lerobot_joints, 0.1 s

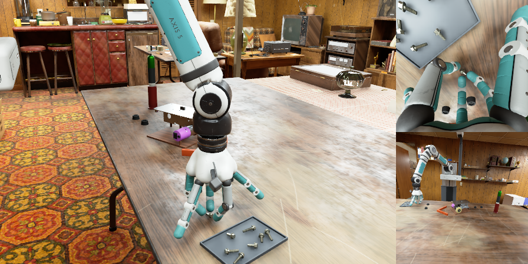R joints 32 58 96 0 26 -136, 516 -281 18, 0 0 -100, -25 97 0, 22, tips 0 -19 147, 111 -36 131, 11 15 147, -11 15 147, -113 -37 129. Torso joints 755. Base. Camera 230 -858 437, 38 86 -35, 92 -40 0
{"j1.pos": 31.7, "j2.pos": 57.9, "j3.pos": 96.0, "j4.pos": 0.2, "j5.pos": 25.8, "j6.pos": -136.2, "grip.pos": 14, "thumb_x.pos": 0.0, "thumb_y.pos": -19.1, "thumb_z.pos": 146.5, "index_x.pos": 110.6, "index_y.pos": -36.1, "index_z.pos": 131.2, "middle_x.pos": 11.1, "middle_y.pos": 15.4, "middle_z.pos": 146.6, "ring_x.pos": -10.7, "ring_y.pos": 14.9, "ring_z.pos": 146.7, "little_x.pos": -113.0, "little_y.pos": -36.9, "little_z.pos": 128.8, "t1.pos": 755.0, "forward.pos": 0.0, "left.pos": 0.0, "turn_left.pos": 0.0}

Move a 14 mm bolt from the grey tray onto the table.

{"j1.pos": 32.4, "j2.pos": 57.0, "j3.pos": 94.9, "j4.pos": 0.1, "j5.pos": 27.9, "j6.pos": -139.6, "grip.pos": 12, "thumb_x.pos": 0.0, "thumb_y.pos": -16.6, "thumb_z.pos": 145.0, "index_x.pos": 112.1, "index_y.pos": -36.1, "index_z.pos": 130.2, "middle_x.pos": 10.1, "middle_y.pos": 13.4, "middle_z.pos": 145.6, "ring_x.pos": -9.2, "ring_y.pos": 12.9, "ring_z.pos": 145.2, "little_x.pos": -111.4, "little_y.pos": -36.4, "little_z.pos": 130.4, "t1.pos": 755.0, "forward.pos": 0.0, "left.pos": 0.0, "turn_left.pos": 0.0}
